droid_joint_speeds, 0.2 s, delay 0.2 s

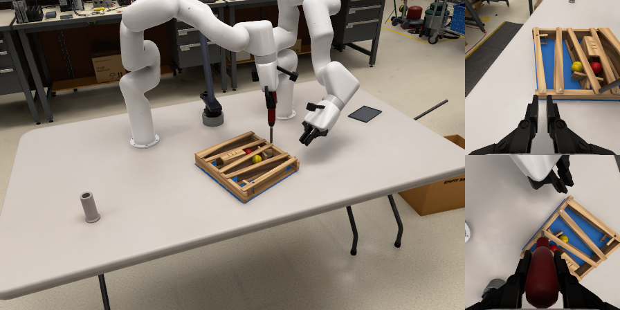R joints 38 10 19 106 -4 57 3, 367 131 241, 8 12 -99, 83 -55 0, 34. L joints -19 5 13 142 74 53 -137, 483 224 119, 23 -76 -60, -95 -30 1, 12. Camera 1566 -414 833, -81 26 -53, 33 94 -4

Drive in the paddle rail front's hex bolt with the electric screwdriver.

[0.00, -0.01, 0.00, 0.03, 0.00, -0.02, 0.00, 1.00, 0.00, 0.00, 0.00, 0.00, 0.00, 0.00, 0.00, 0.86]
